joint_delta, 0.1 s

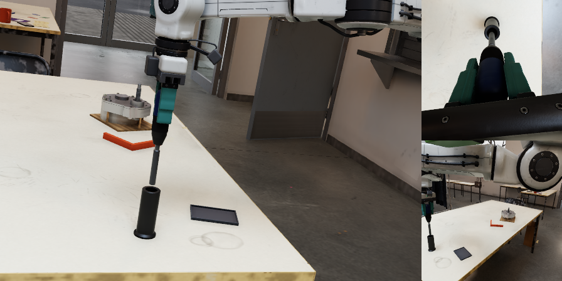R joints -33 93 101 83 86 79 134, 948 -4 266, 0 1 -100, 5 100 1, 34. Torso joints 499. Base. Camera 1256 1110 553, -34 -90 -27, -94 30 17

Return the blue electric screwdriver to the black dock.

R502482514496516483499466
